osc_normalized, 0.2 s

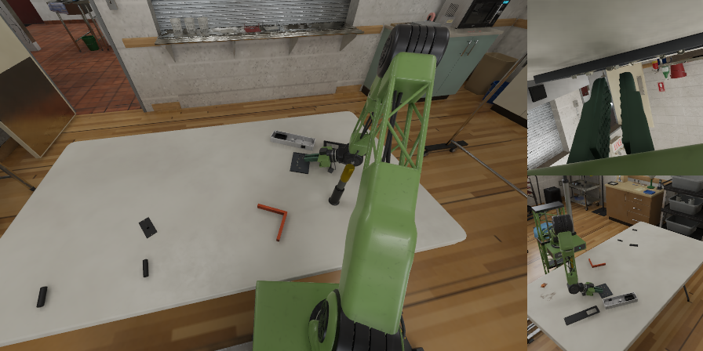R 804 7 22, 31 85 -42, -94 34 -1, 11. Base. Head 2 48. Camera 19 197 746, 67 2 -74, 3 -100 0

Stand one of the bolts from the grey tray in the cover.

[0.002, 0.005, -0.035, 0.000, 0.005, 0.014, 0.78, 0.000, 0.000, 0.000, 0.000, 0.000]
